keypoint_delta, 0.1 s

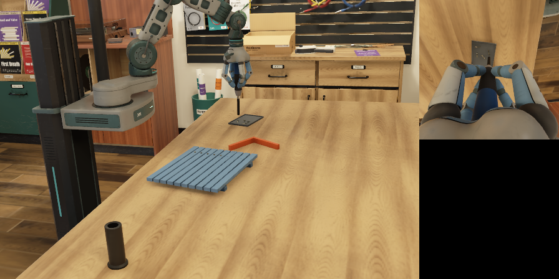R 94 471 2095, 0 100 0, -33 0 94, 24, tips 0 -22 155, 19 0 155, 0 21 155, -21 0 155. Base. Camera 1400, -2 32 95, 100 5 0

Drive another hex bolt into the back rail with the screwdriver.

R501500503495500514505500486t499521489i475499484m494468480r533499478 B500500500
